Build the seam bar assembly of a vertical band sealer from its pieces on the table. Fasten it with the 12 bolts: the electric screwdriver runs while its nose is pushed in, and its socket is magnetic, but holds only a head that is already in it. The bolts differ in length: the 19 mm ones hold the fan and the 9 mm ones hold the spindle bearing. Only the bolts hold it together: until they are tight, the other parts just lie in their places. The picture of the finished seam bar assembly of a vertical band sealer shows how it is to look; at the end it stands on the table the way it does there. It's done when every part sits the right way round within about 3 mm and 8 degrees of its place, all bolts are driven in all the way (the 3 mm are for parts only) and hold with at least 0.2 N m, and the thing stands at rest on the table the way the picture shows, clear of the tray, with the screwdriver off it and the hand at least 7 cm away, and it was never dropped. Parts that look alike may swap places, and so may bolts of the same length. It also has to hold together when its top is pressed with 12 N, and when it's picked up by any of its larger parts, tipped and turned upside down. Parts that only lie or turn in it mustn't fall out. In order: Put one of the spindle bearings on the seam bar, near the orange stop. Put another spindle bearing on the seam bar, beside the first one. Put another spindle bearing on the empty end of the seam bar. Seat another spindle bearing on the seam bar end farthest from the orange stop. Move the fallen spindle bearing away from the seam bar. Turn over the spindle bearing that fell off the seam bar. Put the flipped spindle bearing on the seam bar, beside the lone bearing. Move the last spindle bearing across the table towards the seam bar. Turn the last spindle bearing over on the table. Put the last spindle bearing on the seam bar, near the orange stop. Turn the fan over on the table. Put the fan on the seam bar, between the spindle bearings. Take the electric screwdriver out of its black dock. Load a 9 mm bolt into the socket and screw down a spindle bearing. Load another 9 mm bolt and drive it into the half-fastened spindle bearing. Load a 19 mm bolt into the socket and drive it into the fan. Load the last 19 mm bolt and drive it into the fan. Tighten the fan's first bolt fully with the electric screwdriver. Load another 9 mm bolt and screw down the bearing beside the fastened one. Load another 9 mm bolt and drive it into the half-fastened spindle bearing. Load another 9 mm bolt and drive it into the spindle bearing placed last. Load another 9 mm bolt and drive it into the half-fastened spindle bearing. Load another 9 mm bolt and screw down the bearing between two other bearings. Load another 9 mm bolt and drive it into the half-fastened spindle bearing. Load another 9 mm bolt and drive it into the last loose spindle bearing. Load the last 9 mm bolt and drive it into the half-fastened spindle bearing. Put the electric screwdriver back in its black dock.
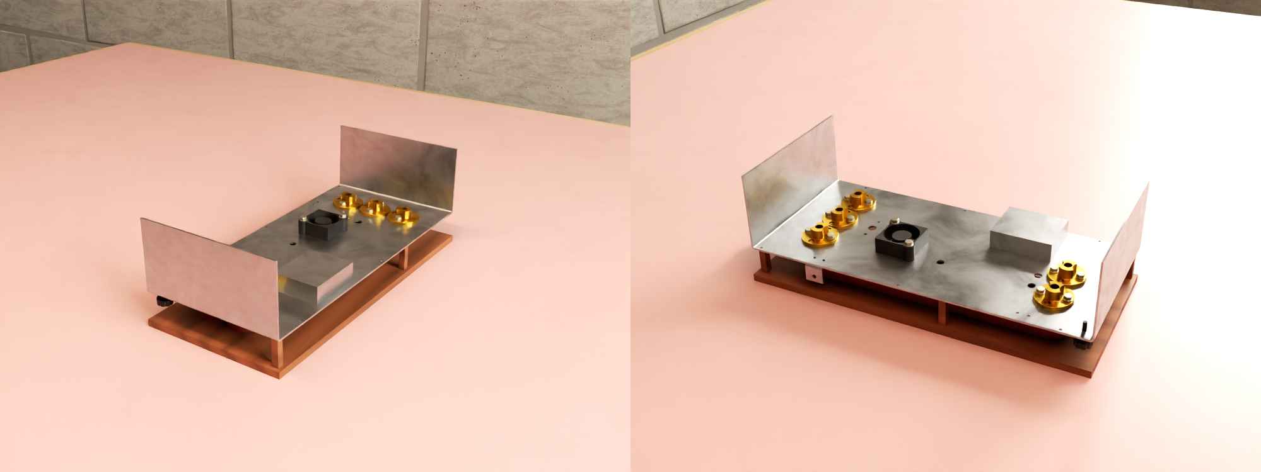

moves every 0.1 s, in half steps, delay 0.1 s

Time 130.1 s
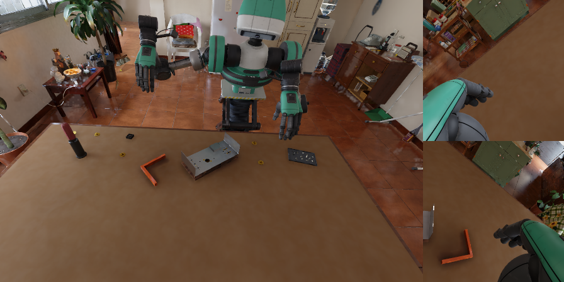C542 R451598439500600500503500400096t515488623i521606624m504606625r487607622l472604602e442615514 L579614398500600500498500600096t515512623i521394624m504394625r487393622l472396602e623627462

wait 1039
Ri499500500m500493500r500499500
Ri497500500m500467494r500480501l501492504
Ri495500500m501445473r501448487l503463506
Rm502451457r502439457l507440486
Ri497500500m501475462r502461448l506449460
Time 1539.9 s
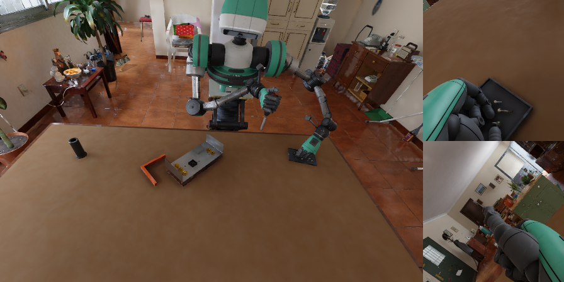C542 R589599421583492446445491417000t567594579i522539572m505533561r489532561l472542571e494653481 L640691438482596519559496580004t517467606i518439607m506457574r490459566l479461559e669623528

L491502496
L492502494m500499501
L493502496i499497502
hold
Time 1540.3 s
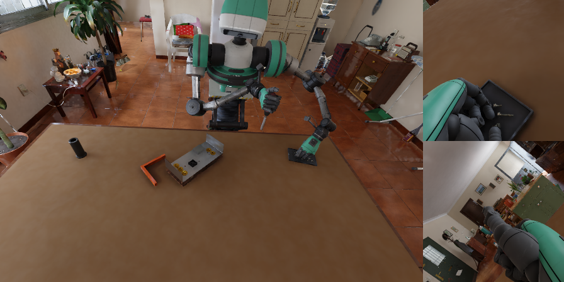C542 R589600421583492446445491417000t567594579i522539572m505533561r489532561l472542571e494653481 L639691438482596519560496580004t517467606i518440607m506457574r490459566l479461559e669624528

Li499496502
L500502500i499498502
Lt500495500i500503501
Li500504501
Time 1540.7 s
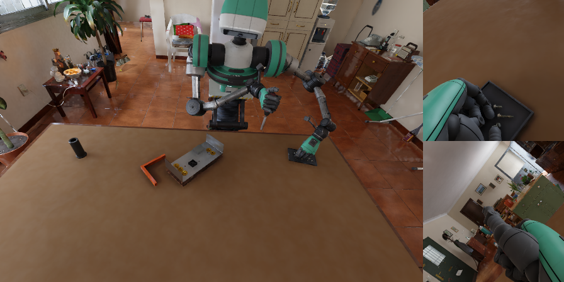C542 R589599421583492446445491417000t567594579i522539572m505533561r489532561l472542571e494653481 L639691438482596519560496580004t517467606i518440607m506456574r490459566l479461559e669624527

Li500504500
Li500504500
Lt500499500i500504501
Lt500499500i500504501
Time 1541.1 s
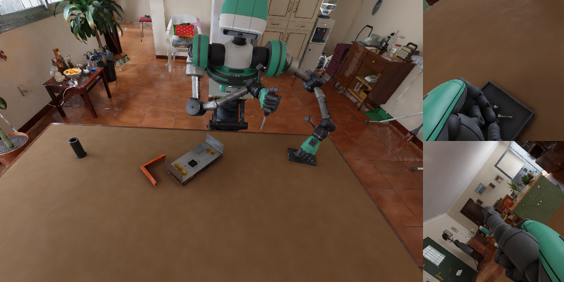C542 R589600421583492446445491417000t567594579i522539572m505533561r489532561l472542571e494653481 L639691437482596519560496580000t517462606i519445607m506456574r490459566l479461559e669624527

Lt500498500i500504500
Lt500496500
hold
Lt500499499m500500499r500500499
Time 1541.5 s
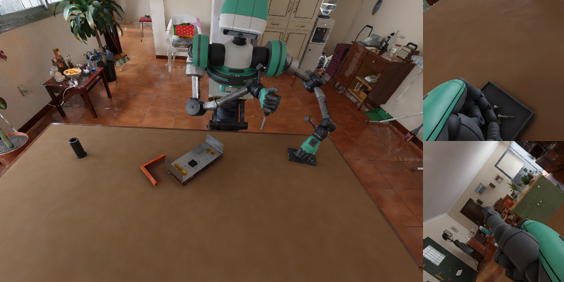C542 R589599421583492446445491417000t567594579i522539572m505533561r489532561l472542571e494653481 L639691437482596519559496580000t518461606i519448608m506456574r490459566l479461559e669624527

Lm500500497r500500497l500499498
Lm500500497l501500497
Lt500498499i500503499m500500497r500500497l501500497
Lm500500497r499500497l500499498
